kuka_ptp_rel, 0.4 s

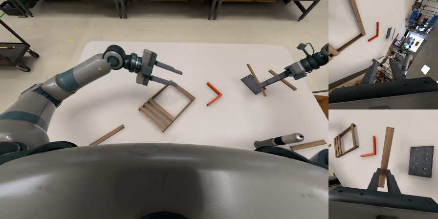R joints 61 74 -73 77 -65 78 -28, 534 -540 148, 0 49 -87, 39 -80 -45, 24. L joints 47 39 -58 125 -93 47 -80, 464 -46 279, -1 -91 -41, 56 -35 75, 44. Torso joints 762. Base. Camera 116 -1 704, 42 1 -91, 2 -100 0

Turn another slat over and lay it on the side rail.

R: PTP_REL {A1 -0.67, A2 0.56, A3 1.89, A4 7.80, A5 9.66, A6 -2.57, A7 14.09}
R: GRIP(14.1)
L: PTP_REL {A1 -7.47, A2 -4.32, A3 7.95, A4 -3.59, A5 14.44, A6 -5.01, A7 -19.86}
